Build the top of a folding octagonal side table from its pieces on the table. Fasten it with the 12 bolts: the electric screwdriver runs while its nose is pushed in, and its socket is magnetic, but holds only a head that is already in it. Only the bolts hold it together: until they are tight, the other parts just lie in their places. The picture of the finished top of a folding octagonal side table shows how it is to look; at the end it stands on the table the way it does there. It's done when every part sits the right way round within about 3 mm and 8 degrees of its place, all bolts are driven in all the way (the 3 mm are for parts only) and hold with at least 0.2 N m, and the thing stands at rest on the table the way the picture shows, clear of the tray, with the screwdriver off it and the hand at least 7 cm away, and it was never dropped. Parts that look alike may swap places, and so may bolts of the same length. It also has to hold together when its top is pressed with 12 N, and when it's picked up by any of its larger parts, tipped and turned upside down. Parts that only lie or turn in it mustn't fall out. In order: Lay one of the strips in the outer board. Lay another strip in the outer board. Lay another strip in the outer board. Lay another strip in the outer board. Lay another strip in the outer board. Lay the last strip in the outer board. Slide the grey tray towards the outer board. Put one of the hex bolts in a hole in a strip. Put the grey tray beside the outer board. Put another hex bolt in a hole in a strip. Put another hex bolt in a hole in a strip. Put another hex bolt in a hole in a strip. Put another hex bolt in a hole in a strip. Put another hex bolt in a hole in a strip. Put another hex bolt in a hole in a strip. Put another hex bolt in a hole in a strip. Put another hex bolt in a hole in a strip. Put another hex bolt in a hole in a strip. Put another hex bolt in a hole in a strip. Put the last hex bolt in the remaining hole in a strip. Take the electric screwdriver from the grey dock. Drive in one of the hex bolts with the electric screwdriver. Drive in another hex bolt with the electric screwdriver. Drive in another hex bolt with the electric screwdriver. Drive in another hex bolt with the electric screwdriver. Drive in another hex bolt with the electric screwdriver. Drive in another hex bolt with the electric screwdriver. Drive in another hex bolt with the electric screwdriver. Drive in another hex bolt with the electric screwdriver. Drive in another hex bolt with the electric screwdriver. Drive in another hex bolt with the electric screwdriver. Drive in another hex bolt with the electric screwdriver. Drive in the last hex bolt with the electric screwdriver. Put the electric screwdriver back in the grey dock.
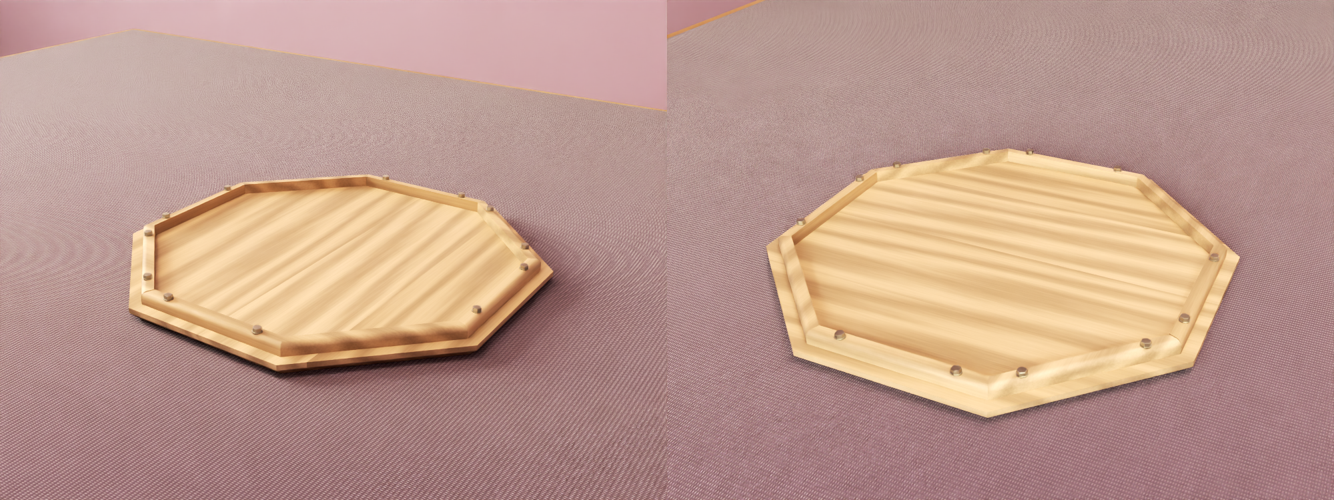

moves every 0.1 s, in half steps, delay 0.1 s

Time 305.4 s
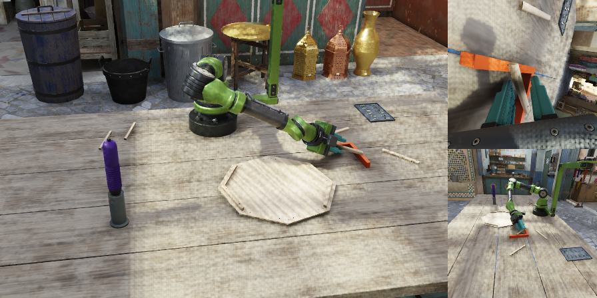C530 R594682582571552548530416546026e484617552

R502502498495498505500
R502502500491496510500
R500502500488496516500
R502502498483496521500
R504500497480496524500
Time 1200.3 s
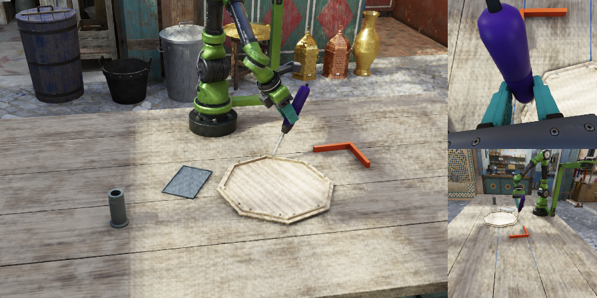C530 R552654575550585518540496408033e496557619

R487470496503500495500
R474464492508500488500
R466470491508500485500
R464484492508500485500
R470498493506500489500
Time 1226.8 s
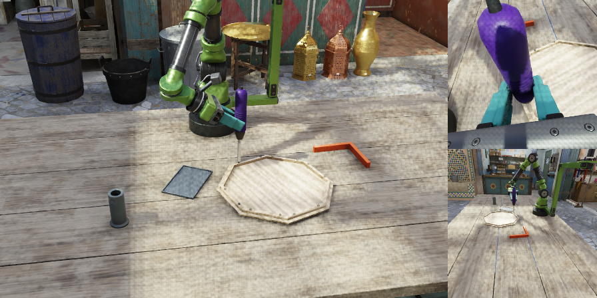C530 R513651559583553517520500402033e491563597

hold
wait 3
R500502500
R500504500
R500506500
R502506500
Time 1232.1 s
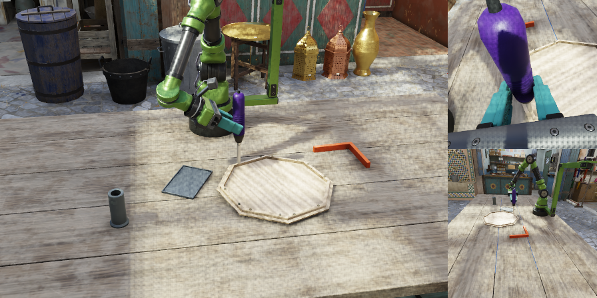C530 R512654559584551517520500402033e490566592

hold
hold
hold
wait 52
R500502500
R502500500
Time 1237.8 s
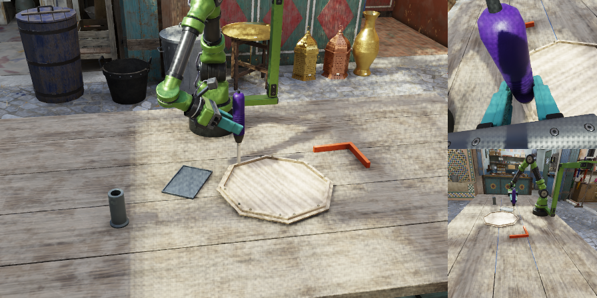C530 R512654558584551517520500402033e490565592

R504498501499500504500
R507498505495500507500
R512498512490500512500
R517502517485500519500
R521504519483500521500
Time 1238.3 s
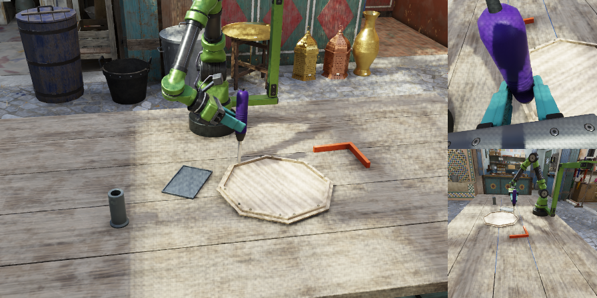C530 R514653560581558514520496402033e492563598

R524506520482500523500
R526508522480500526500
R524510522480500524500
R519510519481498521500
R517510515485498519500
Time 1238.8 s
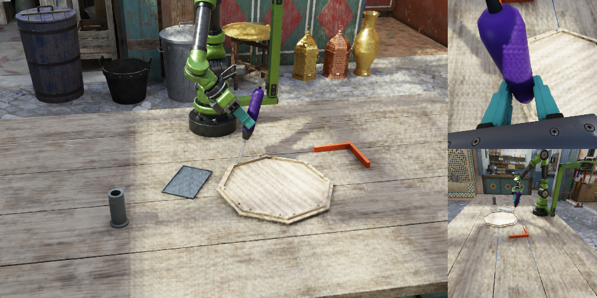C530 R521655566565576500522482404033e491557619

R512502508492500512500
R505494503
R500484500
R498474498
R490464487499506496500
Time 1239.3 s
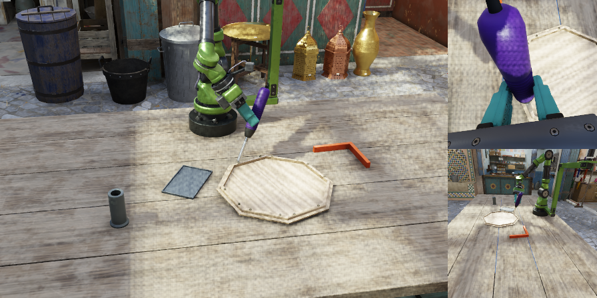C530 R523653567560580497523479405033e489557628

R477456473499514494500
R458454454501522492500
R439454437500530488500
R428456431500536486500
R423460430500536488500
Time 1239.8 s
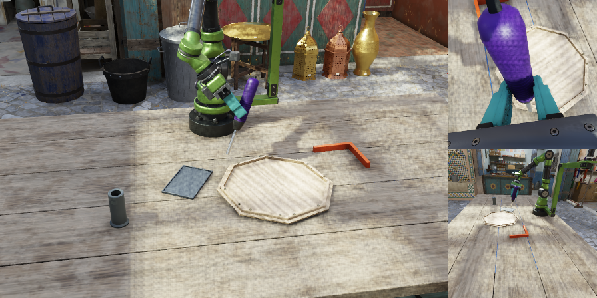C530 R512642556564575484503477403033e488557630

R425462429500536488500
R425462429500536486500
R423464430500538486500
R424468432500538486500
R424472434498536488500
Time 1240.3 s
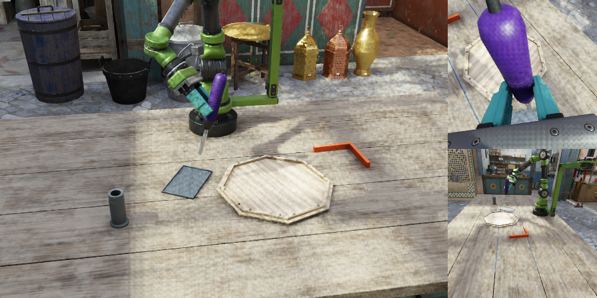C530 R491632537564568463467480408033e489557620

R422476434498536488500
R422478432500538486500
R420480432500538486500
R418484433500538488500e492518442
R416488433498538488500
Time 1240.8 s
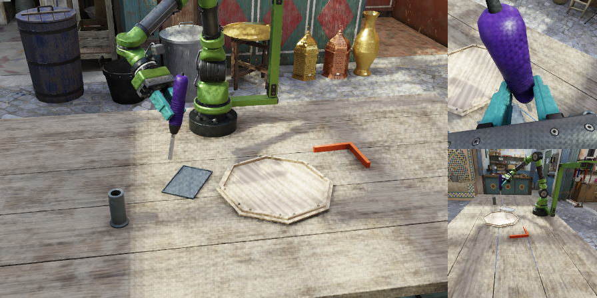C530 R469626519555560442436486425033e487560606

R416490435498536488500
R416492435498538486500
R419494436500538486500
R419496440500536488500
R429500449498530490500
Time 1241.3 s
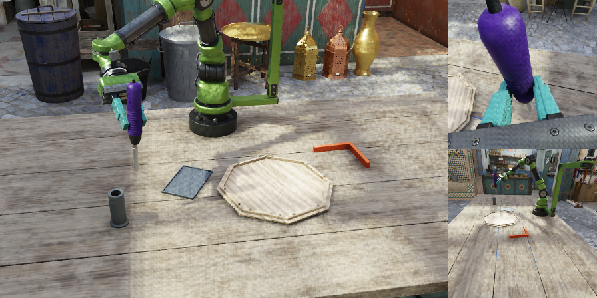C530 R447624501539554426413495451033e483567591

R442506459499526492500
R461516472499518494500
R479524483499510496500
R493524493
R498516500498502500500
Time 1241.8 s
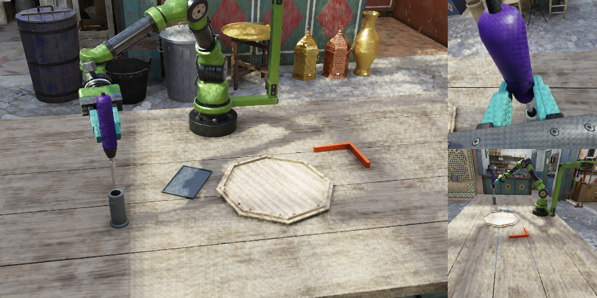C530 R435629493529552420406500467033e478573583

R500508502
hold
hold
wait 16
R500504500
R500516500
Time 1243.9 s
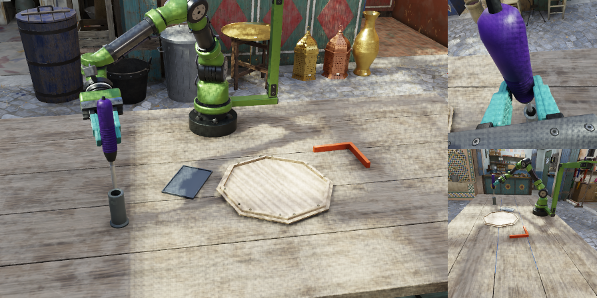C530 R435630493528552419406500467033e478573582

R500530500
R500542500
R500548502
R498552502
R500550500
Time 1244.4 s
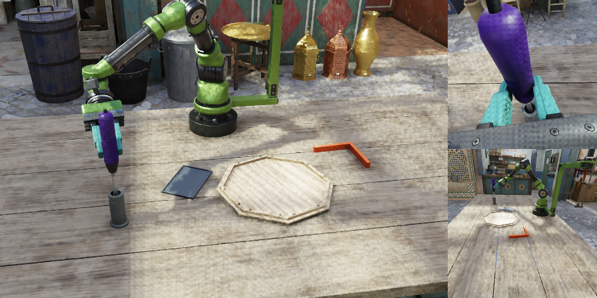C530 R435640493528552419406500467033e477576579

R502550500
R500544500
R498534500
R500524500
R500516498
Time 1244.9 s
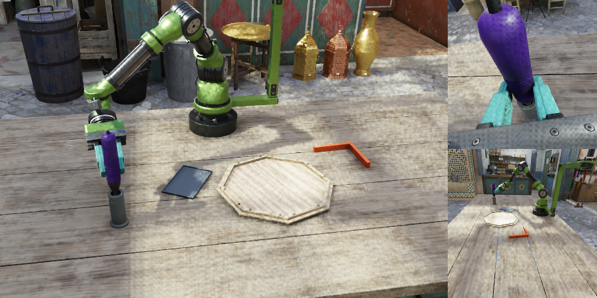C530 R435652493528552419406500467033e474581575

R500514500
R500510500
R500506502
hold
hold
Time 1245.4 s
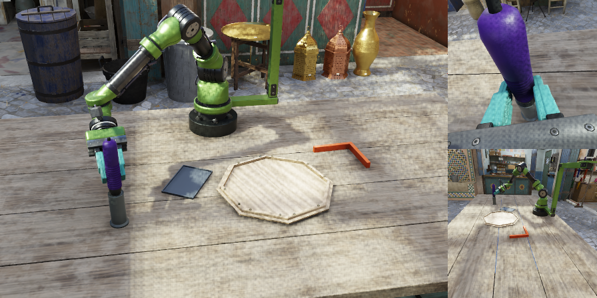C530 R435656493528552419406500467033e473582573

hold
hold
hold
R500502502502500500537
hold
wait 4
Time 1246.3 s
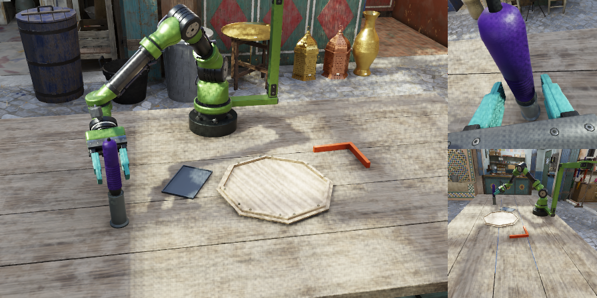C530 R435656493528552419406500467061e474582573

hold
hold
R497500505
R494500515
R489500530
R485498545
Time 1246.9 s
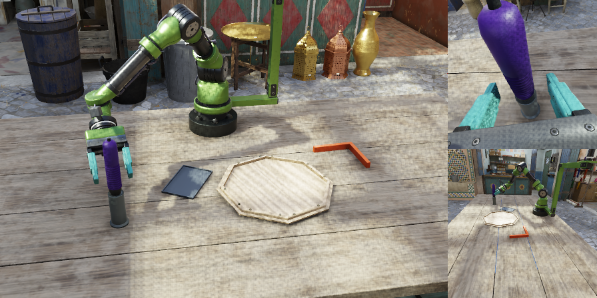C530 R435656494528552419406500467070e473582574

R482492552e497486517
R484480547
R487474535
R493476521
R498482512
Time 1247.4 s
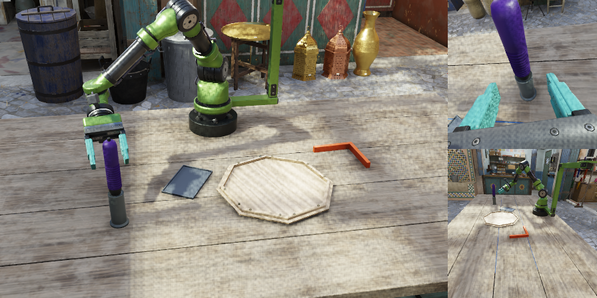C530 R431652506528552419406500467070e472578579

R499490504
hold
hold
hold
hold
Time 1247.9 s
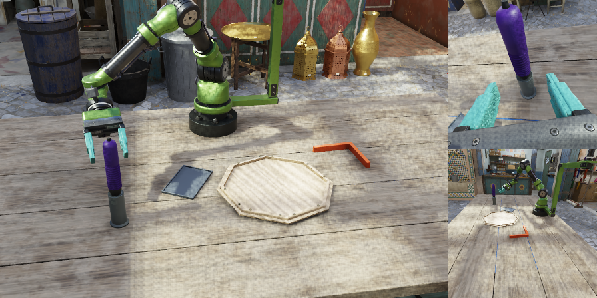C530 R430650508528552419406500467070e473576580

hold
hold
hold
hold
hold
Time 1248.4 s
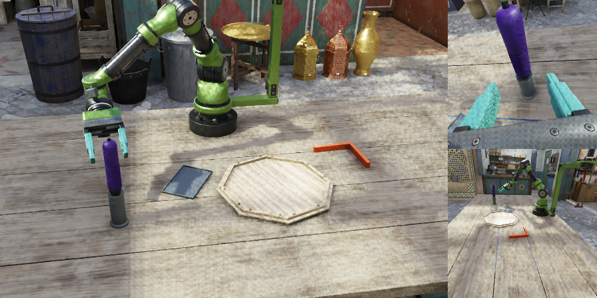C530 R430650507528552419406500467070e473576580

done
